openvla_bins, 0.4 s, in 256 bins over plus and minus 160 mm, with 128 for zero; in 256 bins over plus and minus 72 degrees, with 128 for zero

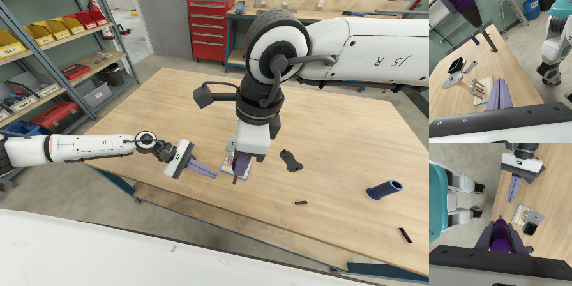R 65 53 366, 0 62 78, 18 -77 61, 37. L -5 119 535, 82 47 33, -40 88 -25, 2. Base. Head 10 51. Camera 576, 0 -62 -78

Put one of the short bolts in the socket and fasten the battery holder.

128 128 128 128 128 128 0 164 145 102 92 140 101 0 128 128 128 128 128
